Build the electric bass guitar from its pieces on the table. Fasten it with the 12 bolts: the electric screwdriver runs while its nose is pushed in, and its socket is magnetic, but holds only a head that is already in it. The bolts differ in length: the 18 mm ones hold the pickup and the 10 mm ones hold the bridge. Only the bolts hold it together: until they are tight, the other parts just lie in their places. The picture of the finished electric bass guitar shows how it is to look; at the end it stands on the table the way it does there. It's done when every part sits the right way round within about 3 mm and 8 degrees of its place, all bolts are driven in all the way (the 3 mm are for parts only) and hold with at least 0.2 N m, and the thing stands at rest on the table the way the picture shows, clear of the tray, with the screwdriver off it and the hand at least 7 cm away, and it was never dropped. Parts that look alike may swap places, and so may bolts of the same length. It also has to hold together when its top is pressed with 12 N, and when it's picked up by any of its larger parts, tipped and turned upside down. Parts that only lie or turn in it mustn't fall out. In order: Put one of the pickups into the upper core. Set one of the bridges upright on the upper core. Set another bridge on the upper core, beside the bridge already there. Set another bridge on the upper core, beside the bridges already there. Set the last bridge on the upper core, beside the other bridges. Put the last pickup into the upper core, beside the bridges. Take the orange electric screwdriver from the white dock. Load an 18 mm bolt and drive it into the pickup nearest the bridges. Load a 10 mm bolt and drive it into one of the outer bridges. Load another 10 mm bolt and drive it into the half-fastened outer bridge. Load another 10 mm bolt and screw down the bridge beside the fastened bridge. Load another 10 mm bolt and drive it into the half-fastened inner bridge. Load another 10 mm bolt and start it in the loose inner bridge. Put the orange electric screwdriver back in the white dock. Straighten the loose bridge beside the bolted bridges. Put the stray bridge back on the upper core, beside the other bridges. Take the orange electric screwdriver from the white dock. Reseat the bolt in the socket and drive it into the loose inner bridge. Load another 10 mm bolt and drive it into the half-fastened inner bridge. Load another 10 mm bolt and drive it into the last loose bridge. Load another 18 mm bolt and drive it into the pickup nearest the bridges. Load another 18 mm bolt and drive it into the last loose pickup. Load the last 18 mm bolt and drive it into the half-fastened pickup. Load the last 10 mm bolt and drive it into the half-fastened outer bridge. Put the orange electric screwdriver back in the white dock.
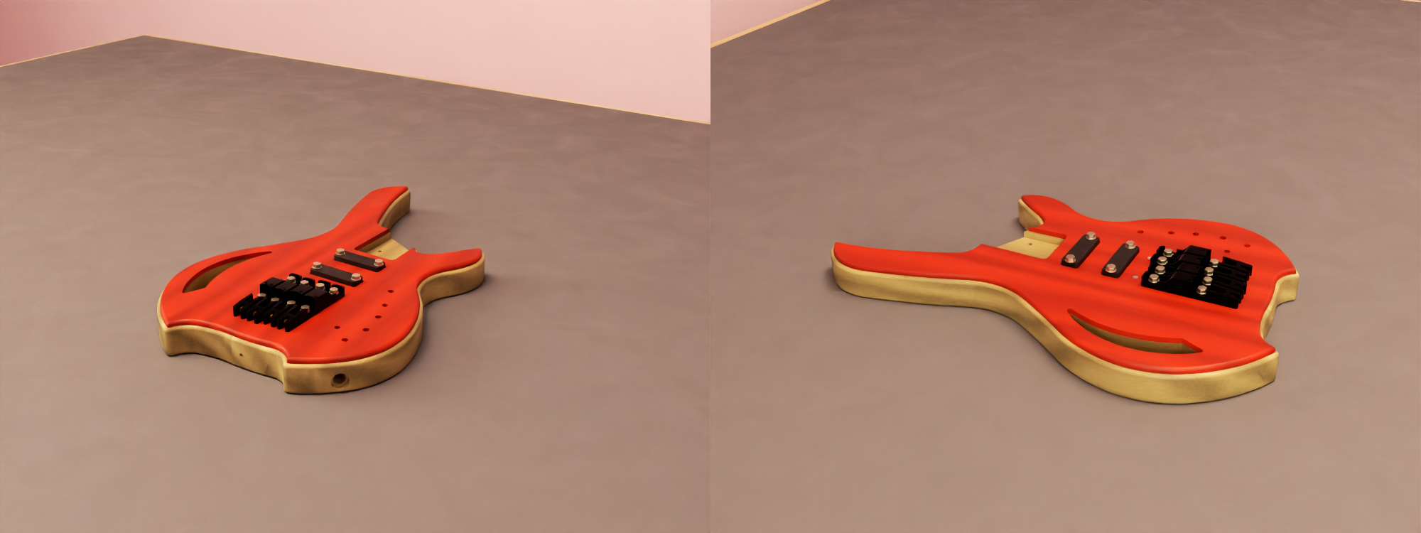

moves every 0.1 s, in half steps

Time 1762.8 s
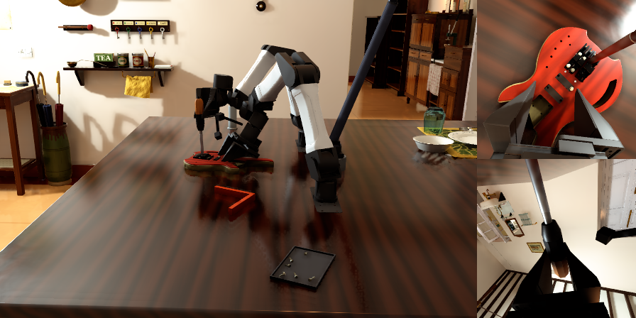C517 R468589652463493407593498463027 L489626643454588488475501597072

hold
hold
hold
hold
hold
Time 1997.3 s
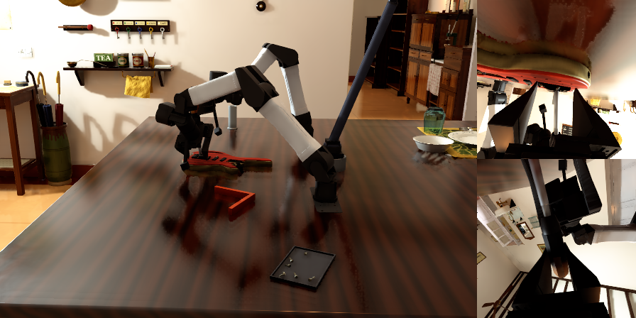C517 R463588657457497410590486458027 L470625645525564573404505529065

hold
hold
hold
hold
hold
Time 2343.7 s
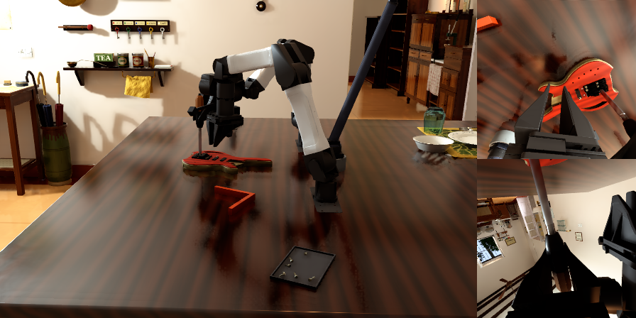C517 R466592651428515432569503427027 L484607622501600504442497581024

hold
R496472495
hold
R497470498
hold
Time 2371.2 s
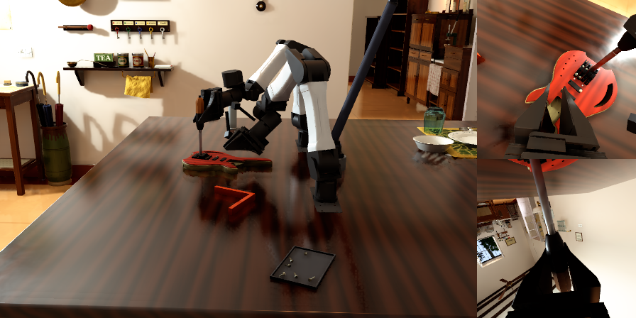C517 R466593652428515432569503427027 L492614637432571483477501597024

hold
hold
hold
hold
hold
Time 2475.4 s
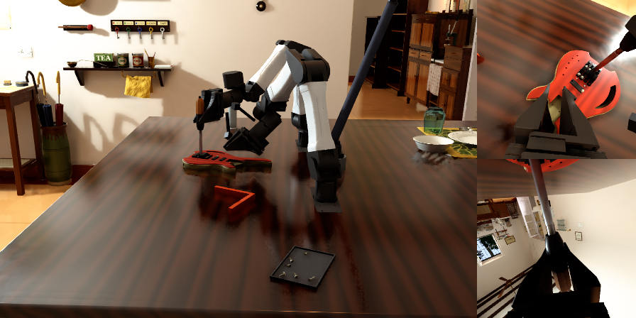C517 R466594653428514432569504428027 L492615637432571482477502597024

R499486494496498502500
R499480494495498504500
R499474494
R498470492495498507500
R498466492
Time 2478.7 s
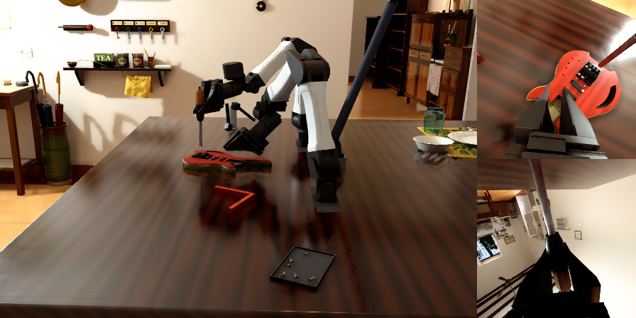C517 R466586653428514432569504428027 L492615637432571482477502597024

hold
hold
hold
hold
hold
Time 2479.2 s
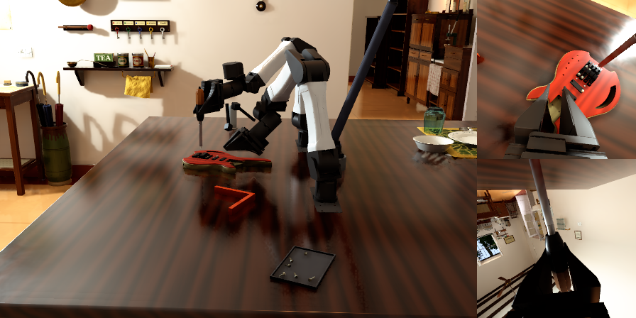C517 R466586653428513432569504428027 L492615637432571482477502597024

hold
hold
hold
hold
hold
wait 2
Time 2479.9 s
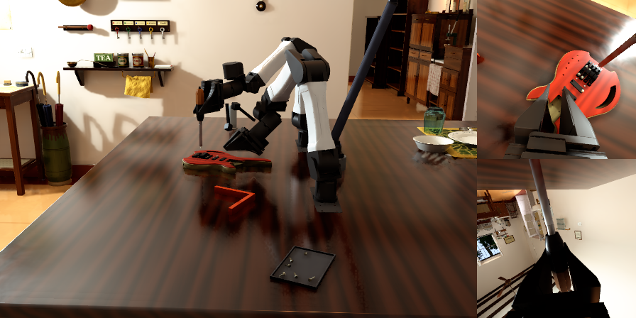C517 R466586653428513432569504428027 L492615637432571482477502597024

hold
hold
hold
hold
hold
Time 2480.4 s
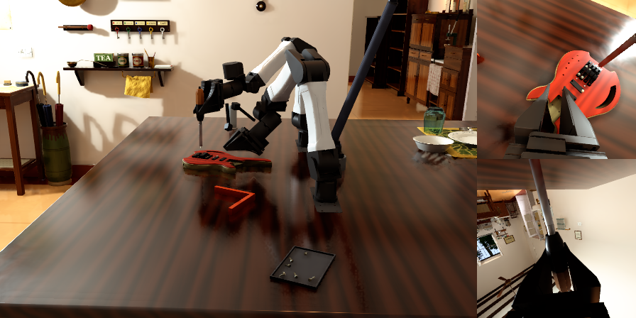C517 R466586653428513432569504428027 L492615637432571482477502597024

hold
hold
hold
hold
hold
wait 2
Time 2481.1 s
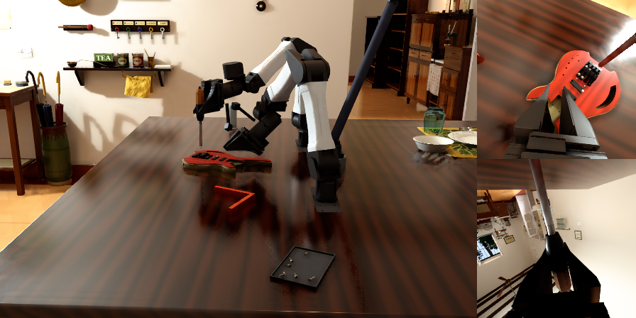C517 R466586653428513432569504428027 L492615637432571482477502597024

hold
hold
hold
hold
hold
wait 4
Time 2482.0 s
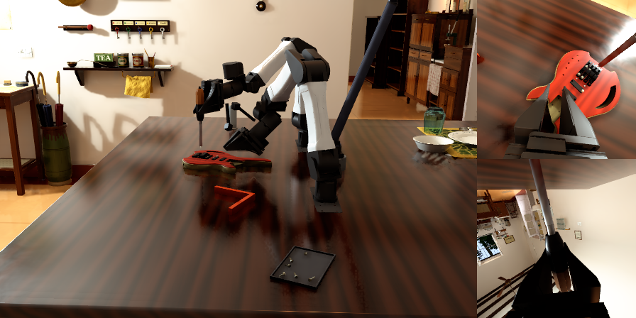C517 R466585653428513432569504428027 L492615637432571482477502597024

hold
hold
hold
hold
hold
hold
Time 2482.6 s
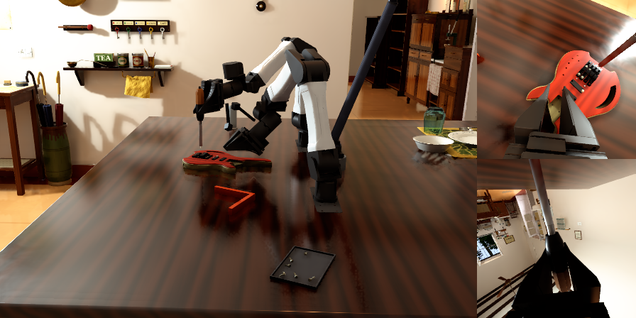C517 R466585653428513432569504428027 L492615637432571482477502597024

hold
hold
hold
hold
hold
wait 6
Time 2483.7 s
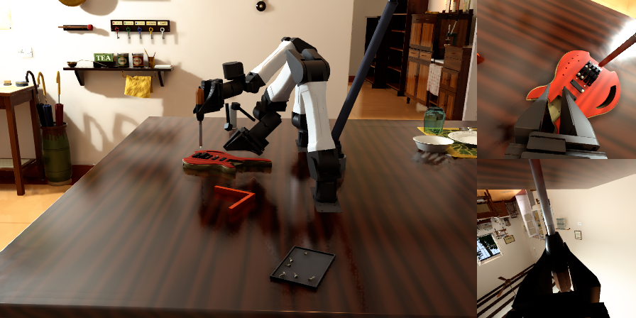C517 R466585653428513432569504428027 L492615637432571482477502597024

hold
hold
hold
hold
hold
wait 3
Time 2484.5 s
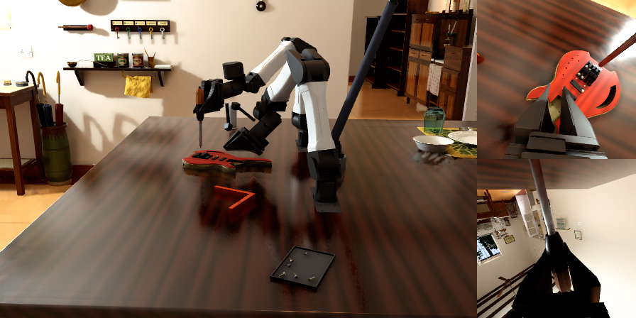C517 R466585653428513432569504428027 L492615637432571482477502597024

hold
hold
hold
hold
hold
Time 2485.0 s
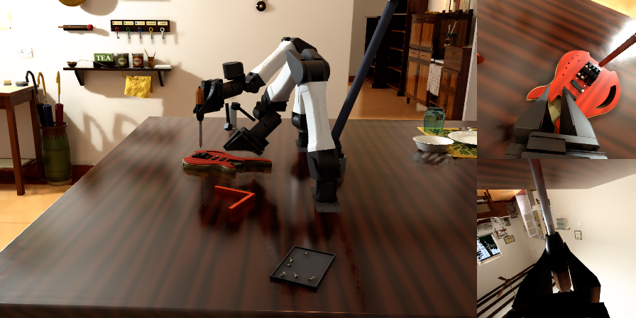C517 R466585653428513432569504428027 L492615637432571482477502597024

hold
hold
hold
hold
hold
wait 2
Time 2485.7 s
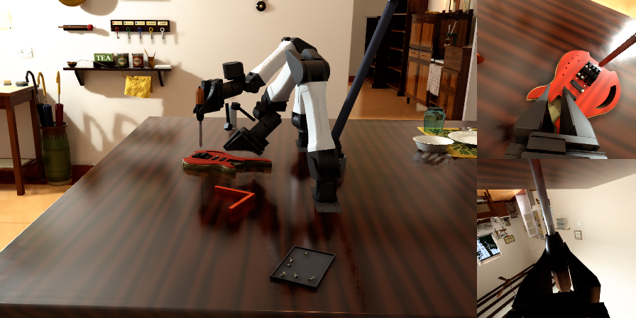C517 R466585653428513432569504428027 L492615637432571482477502597024

hold
hold
hold
hold
hold
hold
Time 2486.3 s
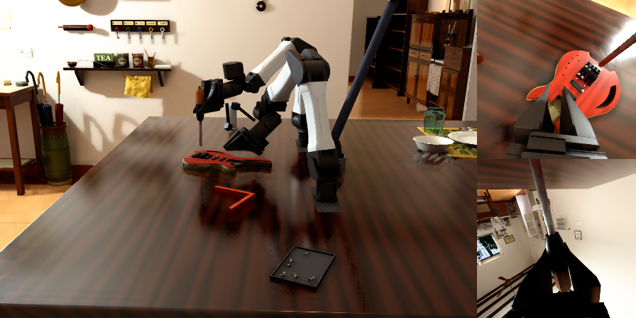C517 R466585653428513432569504428027 L492615637432571482477502597024

hold
hold
hold
hold
hold
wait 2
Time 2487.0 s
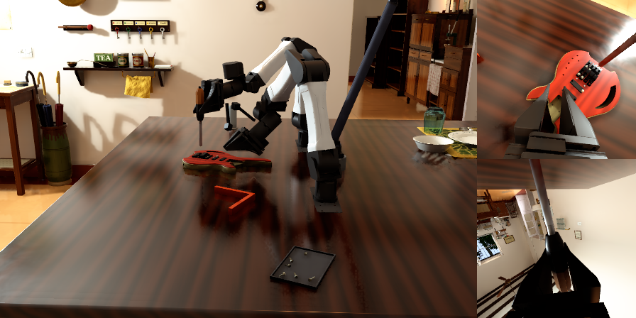C517 R466585653428513432569504428027 L492615637432571482477502597024

hold
hold
hold
hold
hold
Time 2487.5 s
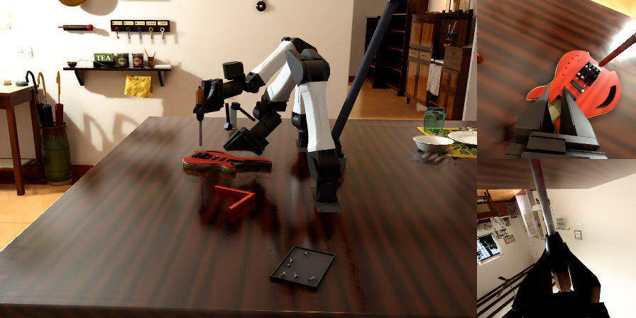C517 R466585653428513432569504428027 L492615637432571482477502597024

hold
hold
hold
hold
hold
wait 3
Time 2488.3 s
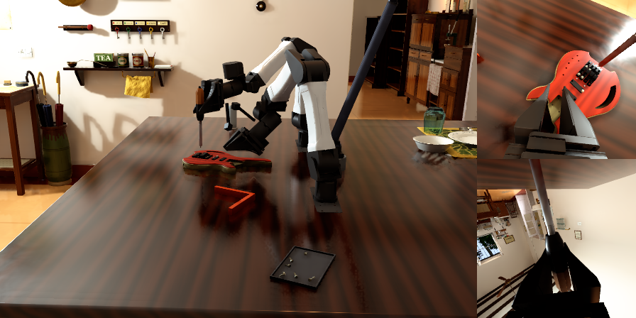C517 R466585653428513432569504428027 L492615637432571482477502597024

hold
hold
hold
hold
hold
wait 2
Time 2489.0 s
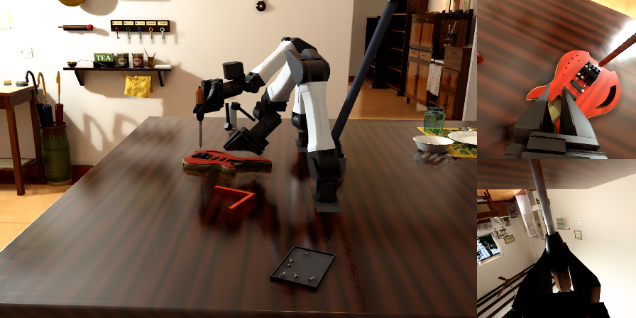C517 R466585653428513432569504428027 L492615637432571482477502597024

hold
hold
hold
hold
hold
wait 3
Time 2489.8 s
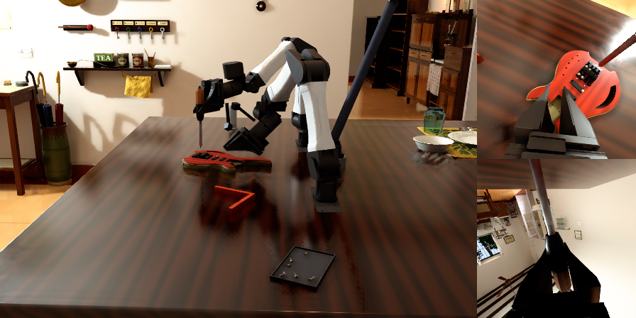C517 R466585653428513432569504428027 L492615637432571482477502597024

hold
hold
hold
hold
hold
hold
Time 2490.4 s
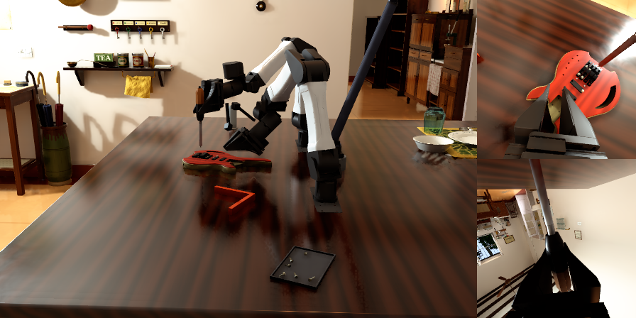C517 R466585653428513432569504428027 L492615637432571482477502597024

L500494500
L503486499
L508478498502500501500
R499480497 L517468497511496498500
R499478497 L519466496528490495492
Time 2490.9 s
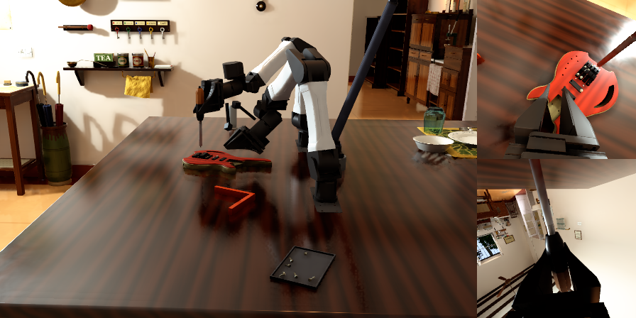C517 R466585653428513432569504428027 L493613637431571483477501597024

R501470498 L516470499553480490500
R501460496491498503500 L506478502577472488500
R504444491482498495500 L495482507600466486500
R503434482465496483500 L486482513614466487500
R496430478444494468500 L480476518624468489500
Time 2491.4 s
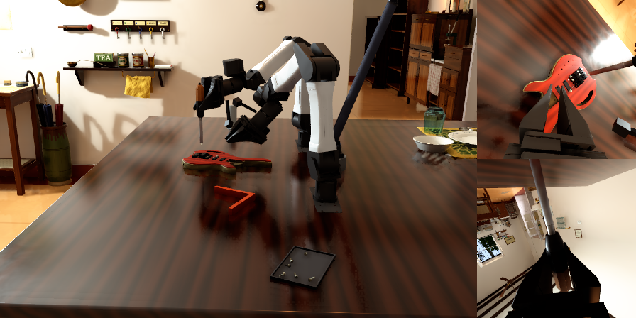C517 R466581652428512431569500428027 L493607634436577502462466586016

R489440478423494454500 L477466523628474491500
R484458477408492439500 L475452526632480496500
R482470477400490431500 L475438526634486500500
R480470479396488425500 L476422525635494506500
R479468481394488424500 L476406520636502511500
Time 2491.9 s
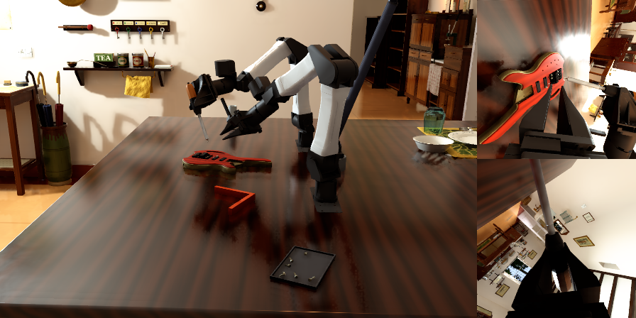C517 R462581651431508428558446439027 L489602631434563541450423538016

R479466485396486425500 L481392514633512519500
R478468490399486425500 L488384504627518527500
R479472495405486427500 L496388495614522533500
R482476497416486435500 L504404488594524533500
R484480499435490450500 L505434486567518527500
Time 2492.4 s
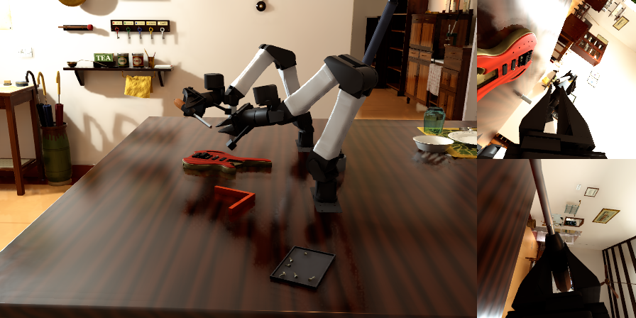C517 R456585650435502424520404481027 L486593625431520570457411483016

R488482499454492468500 L504460488544512518500
L505470496
R498474499
hold
R500472500
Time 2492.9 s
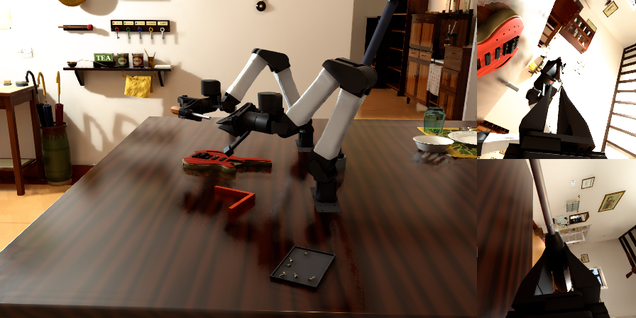C517 R455586650437500422503400498027 L487589623433503574462412470016

L501490503503502502500
hold
hold
hold
hold
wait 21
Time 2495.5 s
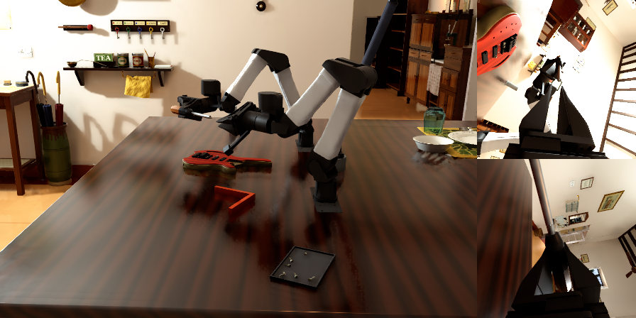C517 R455586650437499422503400499027 L487589623434502575463412470016

hold
hold
hold
hold
hold
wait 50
